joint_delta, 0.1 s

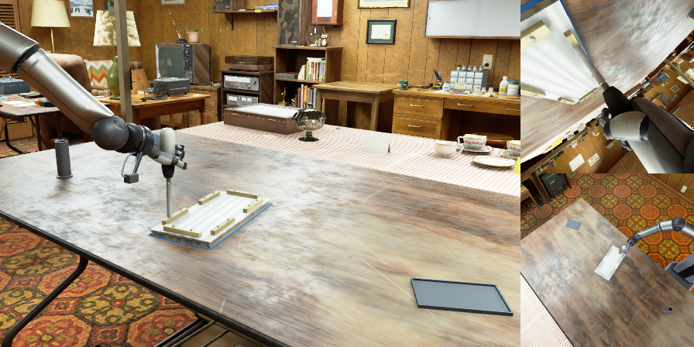R joints 139 58 -30 70 -92 42 -52, 499 -627 160, 73 -65 -21, 57 74 -36, 0, tips 30 55 85, 17 30 60, 4 29 62, -8 26 60. Torso joints 730. Base. Camera -271 -1397 438, 77 58 -27, 60 -80 1

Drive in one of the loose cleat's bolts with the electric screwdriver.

R509498493504502501499500t498507496i499507483m500507479r499508478 B500500500
